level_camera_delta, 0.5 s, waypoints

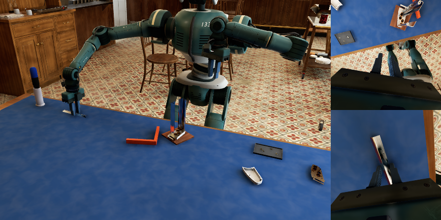R -462 657 1296, -2 100 0, 50 1 87, 23. L 210 386 1128, -1 100 1, -68 -1 73, 20. Base. Camera 670, 1 44 90, 100 -1 0

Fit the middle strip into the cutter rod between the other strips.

R522501525499539500499 L500500500 B500500500
